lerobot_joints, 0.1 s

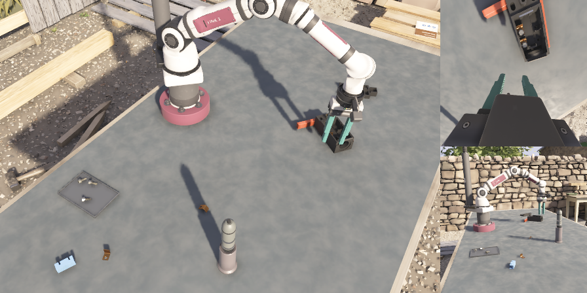R joints 36 53 67 -25 74 -128, 397 -311 91, -7 -2 -100, 95 -30 -6, 38. Camera -66 -1007 880, 13 67 -73, 98 -18 0
{"j1.pos": 36.5, "j2.pos": 53.0, "j3.pos": 66.8, "j4.pos": -24.5, "j5.pos": 74.3, "j6.pos": -127.9, "grip.pos": 47}

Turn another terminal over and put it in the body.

{"j1.pos": 41.4, "j2.pos": 54.0, "j3.pos": 65.1, "j4.pos": -29.1, "j5.pos": 78.3, "j6.pos": -118.4, "grip.pos": 34}
